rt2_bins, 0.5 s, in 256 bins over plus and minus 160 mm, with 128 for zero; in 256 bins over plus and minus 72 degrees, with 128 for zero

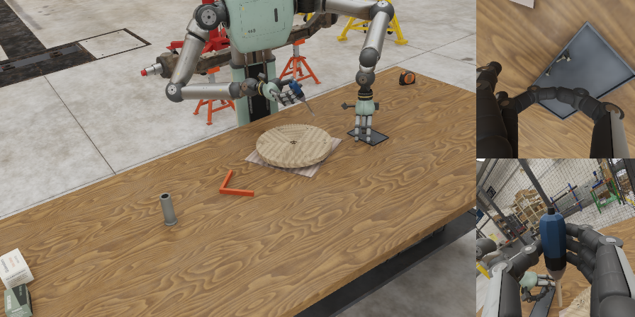R 557 -19 1037, 83 54 15, 54 -70 -47, 25, tips 0 -23 145, 23 19 147, 0 19 146, -23 19 146. L 580 272 789, 16 -5 -99, -79 60 -16, 0, tips 0 9 129, 23 -78 145, 0 -5 131, -23 -78 145. Base. Camera 2112 -591 1801, -83 17 -53, 27 96 -11

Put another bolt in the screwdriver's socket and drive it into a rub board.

0 134 129 129 131 129 124 235 128 128 128 128 128 128 128 128 128 128 128 128 128 128 128 128 128 128 255 128 128 128 128 128 128 128 128 128 128 128 128 128 128 128
